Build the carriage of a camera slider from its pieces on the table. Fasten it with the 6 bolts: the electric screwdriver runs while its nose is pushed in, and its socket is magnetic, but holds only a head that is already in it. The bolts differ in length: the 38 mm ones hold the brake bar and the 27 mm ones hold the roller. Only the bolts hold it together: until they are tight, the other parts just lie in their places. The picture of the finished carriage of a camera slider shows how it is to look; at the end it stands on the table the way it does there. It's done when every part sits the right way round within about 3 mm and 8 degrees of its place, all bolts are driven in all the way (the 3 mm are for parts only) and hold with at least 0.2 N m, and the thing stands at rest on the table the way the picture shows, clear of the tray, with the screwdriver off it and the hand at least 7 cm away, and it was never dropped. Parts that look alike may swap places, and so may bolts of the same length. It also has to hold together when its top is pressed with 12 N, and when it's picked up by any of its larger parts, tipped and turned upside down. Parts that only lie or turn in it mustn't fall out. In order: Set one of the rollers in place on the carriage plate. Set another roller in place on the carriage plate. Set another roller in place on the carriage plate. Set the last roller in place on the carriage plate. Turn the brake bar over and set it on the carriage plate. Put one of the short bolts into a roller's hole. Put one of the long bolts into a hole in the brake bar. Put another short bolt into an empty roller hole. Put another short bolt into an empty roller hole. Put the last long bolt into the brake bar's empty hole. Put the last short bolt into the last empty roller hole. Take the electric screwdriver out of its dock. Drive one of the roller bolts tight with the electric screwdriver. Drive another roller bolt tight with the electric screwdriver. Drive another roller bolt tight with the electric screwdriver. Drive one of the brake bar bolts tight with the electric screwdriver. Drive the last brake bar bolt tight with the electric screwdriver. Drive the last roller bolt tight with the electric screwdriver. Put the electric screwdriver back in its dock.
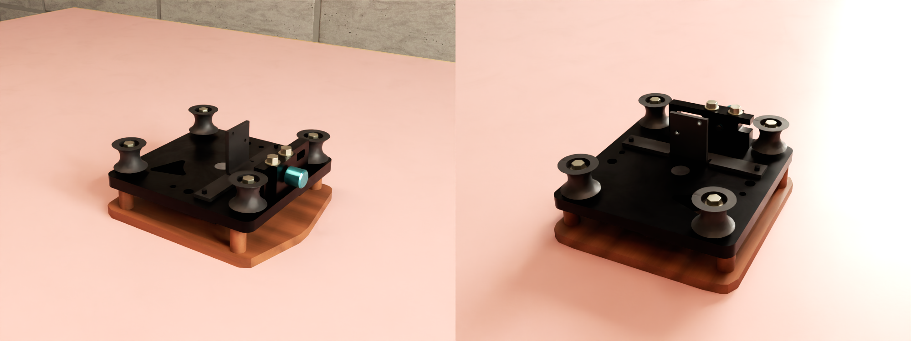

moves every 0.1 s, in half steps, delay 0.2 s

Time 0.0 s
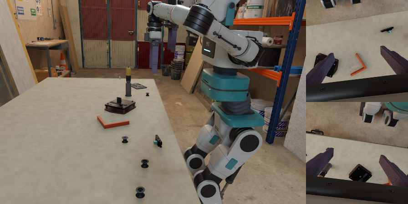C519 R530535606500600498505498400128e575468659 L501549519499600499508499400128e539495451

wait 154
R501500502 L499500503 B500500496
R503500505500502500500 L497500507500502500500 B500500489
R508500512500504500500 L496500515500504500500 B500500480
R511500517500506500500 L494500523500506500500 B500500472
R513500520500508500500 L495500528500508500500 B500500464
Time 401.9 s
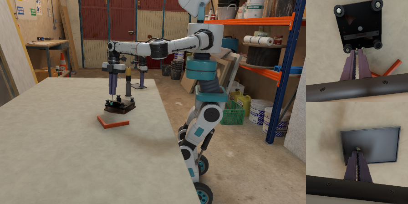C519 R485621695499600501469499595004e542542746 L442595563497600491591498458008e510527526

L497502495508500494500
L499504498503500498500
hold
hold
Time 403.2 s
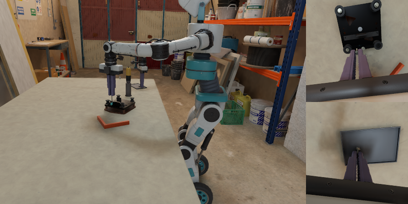C519 R485621695499600501469499595004e542542746 L442596562502600499591498458008e510528526

hold
hold
hold
hold
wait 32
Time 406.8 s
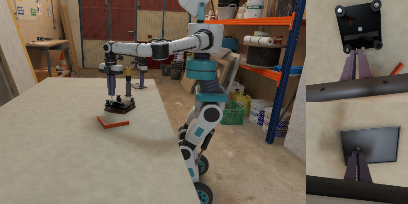C519 R485621695499600501469498595004e542542746 L442596562502600499591498458008e510528526

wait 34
R500500500 L500504500
R500496500 L499510498
R500486500 L499514498
R501476497 L500512500
R501470487497496502500 L500510500
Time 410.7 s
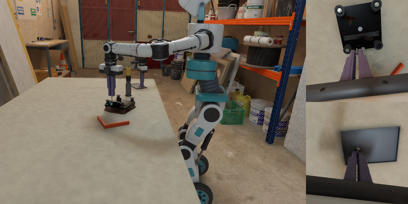C519 R485621695500600501469498595004e542542746 L441597562502600499590498457008e510528526

R501466473493492504500 L500512500
R505468453491488508500 L500512500
R507472432486484512500 L499512498500500500514
R510478411483482514500 L499508498500500500505
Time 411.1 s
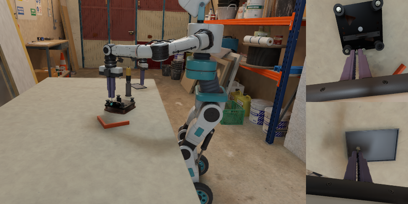C519 R485614692498600499467500594004e542540747 L441599562502600499591498458008e510530526

R513482397481478515500
R514482392481476518500
R517480392480476521500
R519480393480478521500e490512485
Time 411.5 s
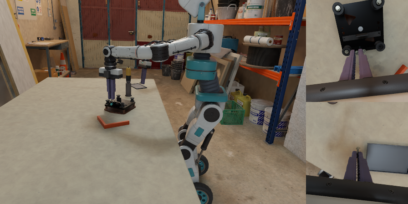C519 R488609674488598487453506588004e542541746 L441601562502600499591498458020e510530527

R518482391483478521500 Le501494497
R517482392484478523500 L500498500
R516482395484478523500 L500496500
R515480401484478523500 L499488503
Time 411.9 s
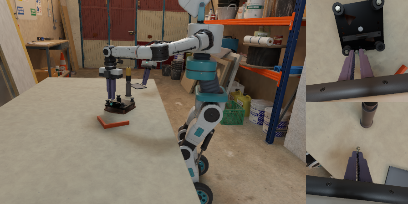C519 R493604650476593471437508577004e539545742 L441601562502600499590498457013e510530526

R514480406485480524500 L499478503
R510484418487486521500 L502468503500498500500
R506490433491490516500 L506462506502494499506
R503494454495492511500 L514462514507486496500
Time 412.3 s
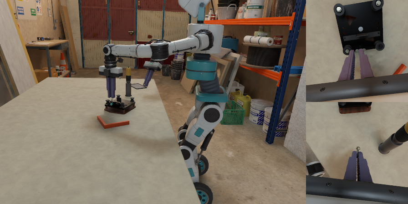C519 R497600626465582455423502564004e535551733 L441598562502600499591498458013e510528526

R502498477497494507500 L523466530510478493500
R500500493 L536472543514466488500
R499500498498500501500 L546480554518454480500
L557488563519448475500
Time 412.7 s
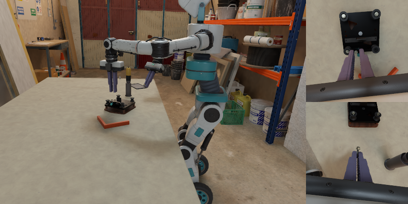C519 R498599618462578450420499560004e533553730 L445590566505600505595497470019e511526525

L561492572520446472500
L561496577518444469500
L561498577517444464500
L563496576516444463500
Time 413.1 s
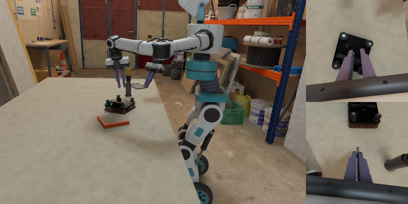C519 R498599618461577450420499560004e533553730 L457588577516596521598482504019e512528523

L564494577514446459500
L563496576511450459500
L558498575508454458500e506514498
L549504566507462464500
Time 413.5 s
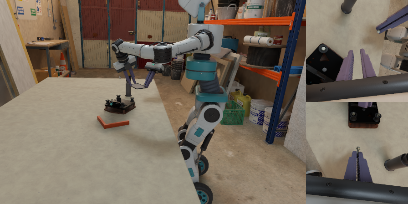C519 R498599618461577450420499560004e533553730 L473588593529586541580454539019e514532522

L542510556506472469500
L532512544504480478500
L520512530501488487500
L511510517501496494500
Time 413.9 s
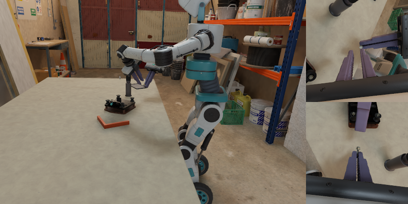C519 R498599618461577450420499560004e534553730 L486590607538575555550434556019e515536523

L506508508
hold
L500502500
hold
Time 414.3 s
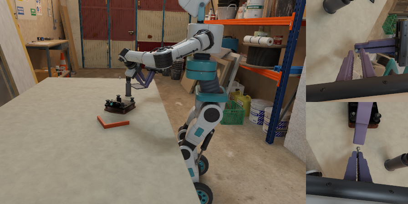C519 R498599618461577450420499560004e534553730 L489592612539572557542431558019e515538523

hold
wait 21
L498502501
L498504501
L501506504502502499500
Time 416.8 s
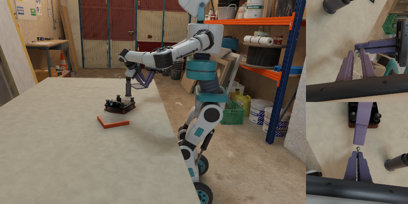C519 R498599618461577450420499560004e534553730 L489592612539572557543431558019e515538524

L502510506
L504514507
L507514507
L504510507
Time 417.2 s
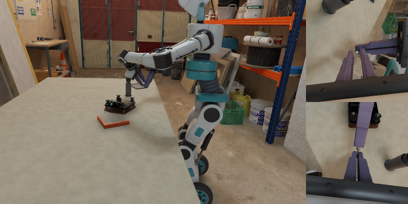C519 R498599618461577450420499560004e534553730 L490595613540571558543430557019e514539525

L502506503
hold
L500500500
L500500500500500500481
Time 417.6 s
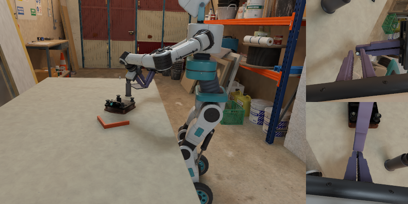C519 R498599618461577450420499560004e534553730 L490596614540571558543430557019e514540525

hold
hold
hold
hold
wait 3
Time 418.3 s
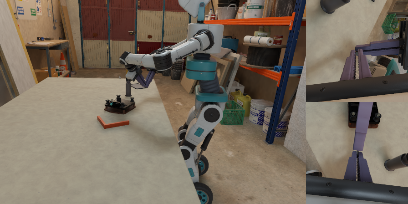C519 R498599618461577450420499560004e534553730 L491596614540571558543430557008e514540525

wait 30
R501498502500500500515
hold
hold
hold
hold
hold
